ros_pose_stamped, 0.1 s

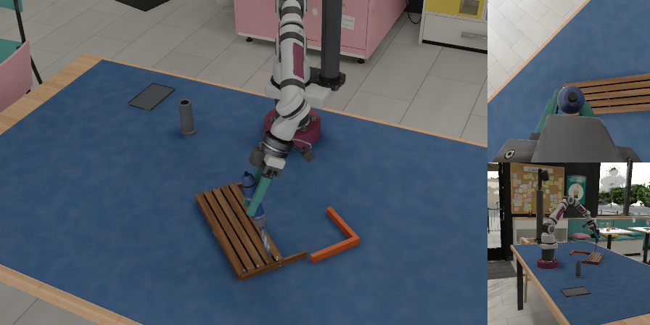R 523 135 180, 43 -25 -87, -75 -63 -19, 30. Camera 1446 665 1130, -68 -40 -61, -46 88 -6
pose: {position: {x: 0.5235, y: 0.1352, z: 0.1802}, orientation: {x: 0.865, y: -0.431, z: 0.255, w: 0.016}}
gripper: {position: 0.0298}

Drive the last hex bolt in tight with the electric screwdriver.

pose: {position: {x: 0.5250, y: 0.1595, z: 0.1858}, orientation: {x: 0.874, y: -0.395, z: 0.273, w: 0.070}}
gripper: {position: 0.0005}
